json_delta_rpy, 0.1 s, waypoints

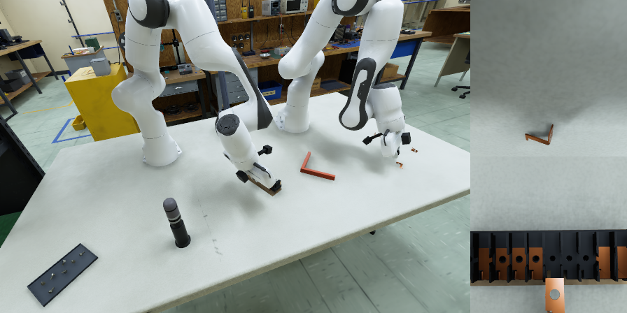R 427 -29 819, -14 33 -93, 93 37 0, 0. L 498 557 806, 37 21 -91, -50 87 0, 13. Camera 993 -254 1360, -78 21 -59, 31 95 -7

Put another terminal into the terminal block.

{"right": {"position": {"x": -0.3, "y": 0.5, "z": -4.7}, "rotation": {"roll": -0.4, "pitch": -0.3, "yaw": 0.5}}, "left": {"position": {"x": -0.6, "y": 1.0, "z": 0.6}, "rotation": {"roll": -0.2, "pitch": -0.1, "yaw": -0.3}}}
